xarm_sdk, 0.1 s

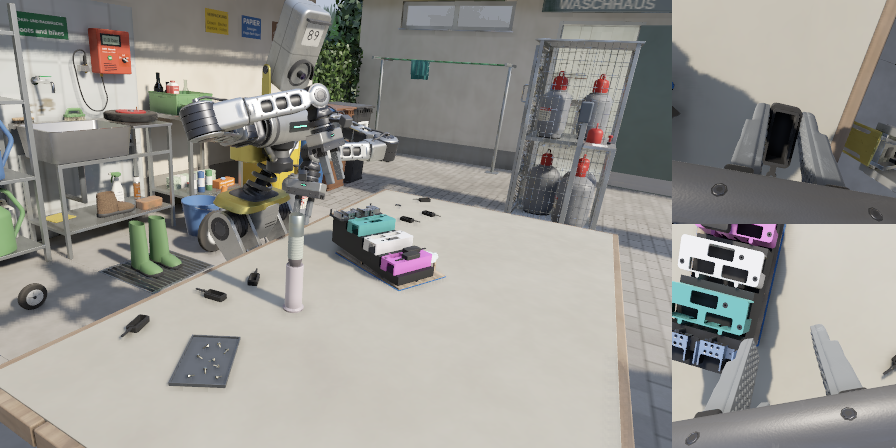R 386 -235 257, 33 6 -94, 3 -100 -5, 45. L 228 -148 81, 4 -30 -95, -99 -11 0, 25. Base. Camera 960 -1260 526, -46 83 -32, 86 50 7
right.set_servo_cartesian([386.0, -235.0, 257.2, -176.8, -19.1, 0.9])
right.set_gripper_position(346)
left.set_servo_cartesian([227.6, -147.7, 81.1, -179.8, -17.6, -83.6])
left.set_gripper_position(191)
base.move(0.0, 0.0, 0.0)

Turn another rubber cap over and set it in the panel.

right.set_servo_cartesian([390.2, -223.1, 257.2, -168.6, -17.7, 2.6])
left.set_servo_cartesian([248.8, -140.4, 105.3, -181.9, -24.6, -76.9])
left.set_gripper_position(0)
base.move(-0.1, 0.0, 0.0)
